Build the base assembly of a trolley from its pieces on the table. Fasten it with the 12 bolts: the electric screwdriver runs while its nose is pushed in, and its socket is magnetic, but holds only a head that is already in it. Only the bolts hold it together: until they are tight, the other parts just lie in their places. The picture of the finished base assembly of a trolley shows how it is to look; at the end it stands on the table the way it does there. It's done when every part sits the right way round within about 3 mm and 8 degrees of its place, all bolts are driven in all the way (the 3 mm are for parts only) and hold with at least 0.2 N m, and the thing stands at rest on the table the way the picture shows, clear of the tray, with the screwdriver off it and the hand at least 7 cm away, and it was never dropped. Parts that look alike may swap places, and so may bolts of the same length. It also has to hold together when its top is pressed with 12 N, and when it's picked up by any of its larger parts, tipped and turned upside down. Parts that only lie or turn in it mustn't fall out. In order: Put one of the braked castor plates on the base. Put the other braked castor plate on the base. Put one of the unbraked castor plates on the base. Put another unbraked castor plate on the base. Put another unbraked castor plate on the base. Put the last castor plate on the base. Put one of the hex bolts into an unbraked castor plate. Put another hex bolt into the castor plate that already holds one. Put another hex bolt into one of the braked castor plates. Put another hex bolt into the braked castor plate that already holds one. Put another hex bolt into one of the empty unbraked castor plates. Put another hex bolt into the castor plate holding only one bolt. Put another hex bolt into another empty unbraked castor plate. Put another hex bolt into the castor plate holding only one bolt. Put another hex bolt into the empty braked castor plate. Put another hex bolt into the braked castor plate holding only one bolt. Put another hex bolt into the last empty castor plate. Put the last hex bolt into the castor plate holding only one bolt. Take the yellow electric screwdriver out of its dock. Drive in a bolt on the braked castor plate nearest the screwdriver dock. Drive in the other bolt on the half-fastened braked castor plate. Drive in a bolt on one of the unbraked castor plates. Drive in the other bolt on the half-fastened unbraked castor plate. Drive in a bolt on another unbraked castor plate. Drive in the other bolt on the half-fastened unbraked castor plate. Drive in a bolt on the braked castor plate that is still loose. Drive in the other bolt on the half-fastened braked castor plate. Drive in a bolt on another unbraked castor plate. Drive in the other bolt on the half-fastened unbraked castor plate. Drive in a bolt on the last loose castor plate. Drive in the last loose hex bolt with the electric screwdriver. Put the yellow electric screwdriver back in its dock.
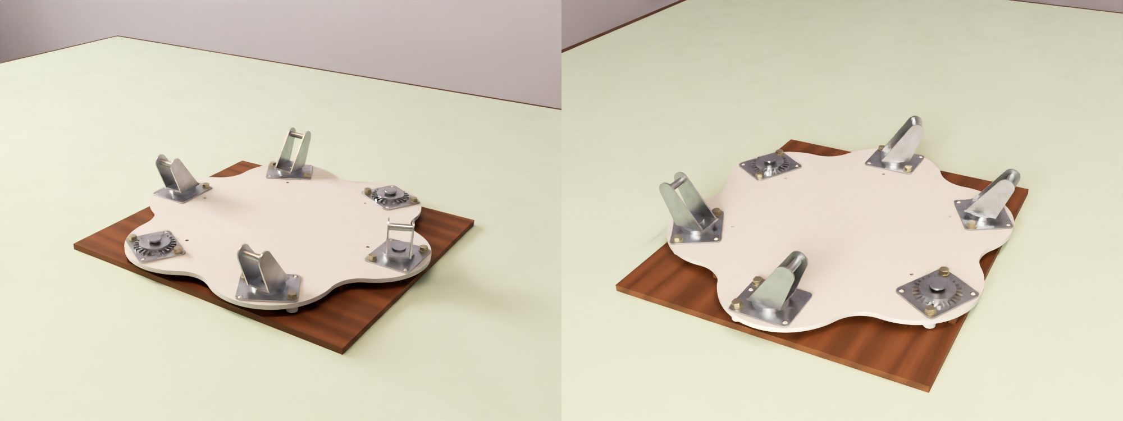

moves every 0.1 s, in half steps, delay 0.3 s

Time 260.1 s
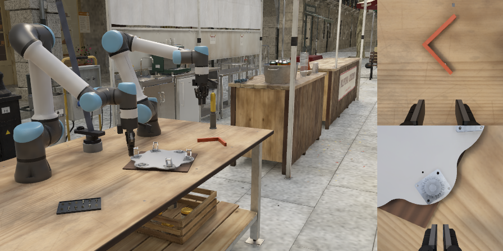C512 R436619652501600499522499403007 L521584775500600500449500414039

R466506407497548500500
R467510405497548500500
R473514404497546500500
R474514403497548500500
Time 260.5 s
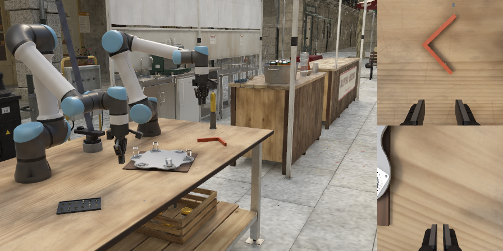C512 R429621631501600499486499401007 L521584775500600500449500414039

R469510406498548499500
R467508405498548499500
R470508402497548500500
R468510401497548500500
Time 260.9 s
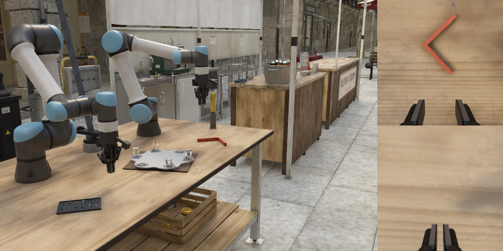C512 R422623611500600498451499413007 L521584775501600500449500414039

R463510401497548500500
R466510404498546499500
R473512410498544499500
R479514422497538500500
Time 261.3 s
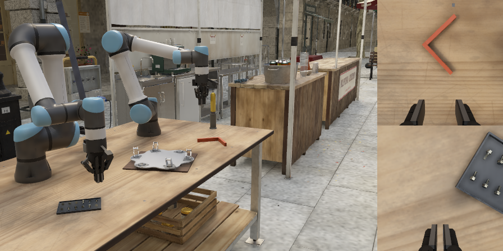C512 R414625590501600498423499436007 L521584775501600500449500414039

R485516440497530500500
R492514462497518500500
R498512480497508500500
hold
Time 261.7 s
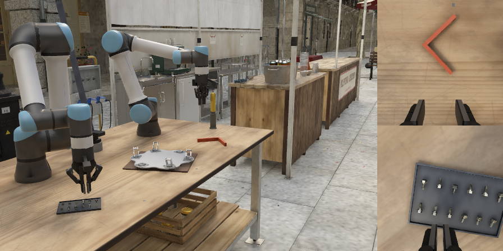C512 R407628571501600497407500464007 L521584775501600500449500414039

R501502498
R503500500500500500500
hold
R500500500
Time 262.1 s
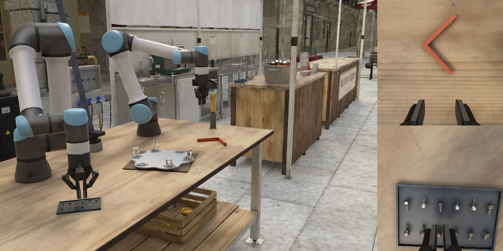C512 R406631566500600497404499473007 L521584775501600500449500414039

hold
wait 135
R500502500500502500500
R500506500
R498510499500504500500
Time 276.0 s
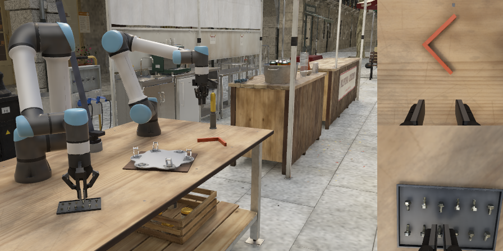C512 R406631566500600497404499473007 L521584775500600500449500414039

R498512499500506500500
R500514500500506500500
R501514498
R501512498
